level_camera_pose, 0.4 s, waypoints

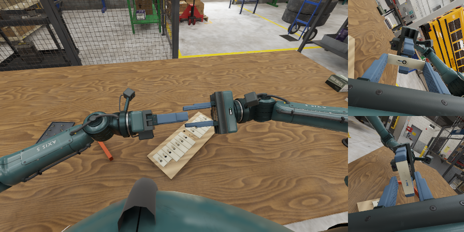R 39 296 282, -99 1 -14, -12 -64 76, 34. L 18 296 279, 99 -1 14, 8 -77 -63, 72. Base. Camera 486, 0 72 69, 100 0 0
R510574321401501486488436576034 L505574320599499514508423437072 B500500500

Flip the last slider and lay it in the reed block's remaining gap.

R519573323401501486488436576034 L503577320598510514517424437068 B500499500
